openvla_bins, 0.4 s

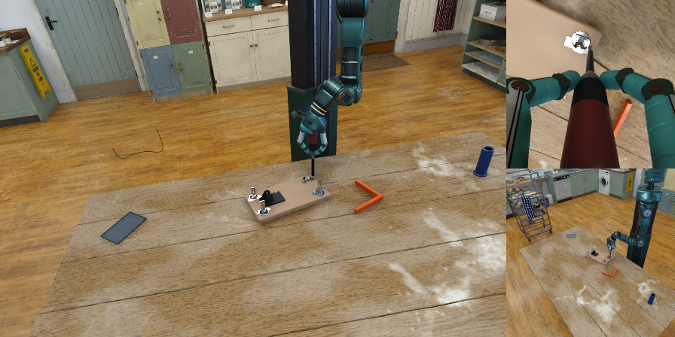R 229 -74 1315, 8 80 59, 97 -21 16, 24, tips 0 -21 152, 17 10 152, -18 10 152. Base. Camera 870, -11 -82 -56

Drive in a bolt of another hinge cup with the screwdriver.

128 130 129 128 128 128 16 128 128 128 128 128 128 128 128 128 128 128 128
